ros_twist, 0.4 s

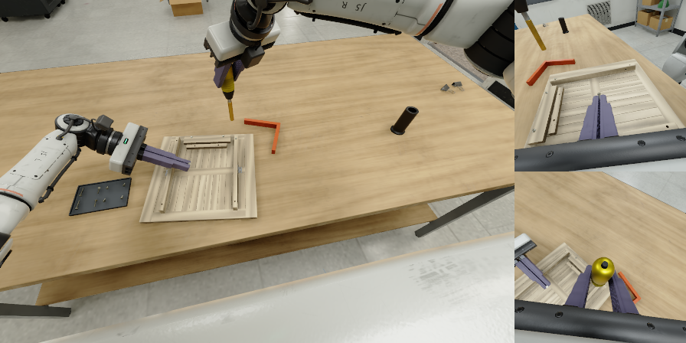R 625 -41 251, 52 25 -81, 44 -90 0, 32. L 535 110 58, -18 -84 -52, -98 22 -1, 2. Base. Head -12 55. Camera 141 -16 540, 56 -12 -82, -21 -98 0

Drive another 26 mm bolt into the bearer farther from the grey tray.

right_twist: {linear: {x: -0.161, y: 0.122, z: 0.037}, angular: {x: 0.00, y: 0.04, z: -0.77}}
right_gripper: {position: 0.000}
left_twist: {linear: {x: -0.104, y: -0.072, z: 0.095}, angular: {x: -0.83, y: 0.09, z: 0.41}}
left_gripper: {position: 0.000}
cmd_vel: {linear: {x: 0.000, y: 0.000}, angular: {z: 0.000}}
head: {pan: 0.00, tilt: 0.00}
